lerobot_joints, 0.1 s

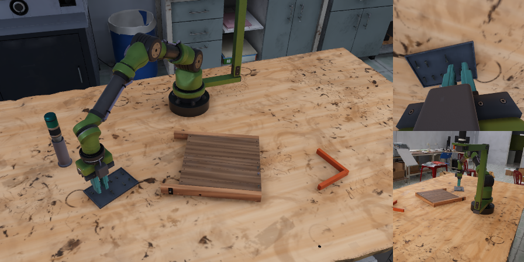R joints 44 53 -3 65 -17 72 -94, 382 -397 38, 0 0 -100, 44 -90 0, 15. Camera 1163 -335 857, -74 23 -64, 30 95 0
{"j1.pos": 44.4, "j2.pos": 53.3, "j3.pos": -3.2, "j4.pos": 65.3, "j5.pos": -17.1, "j6.pos": 72.1, "j7.pos": -93.9, "grip.pos": 16}

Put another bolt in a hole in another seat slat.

{"j1.pos": 44.9, "j2.pos": 53.3, "j3.pos": -3.2, "j4.pos": 65.9, "j5.pos": -16.8, "j6.pos": 71.3, "j7.pos": -94.2, "grip.pos": 24}
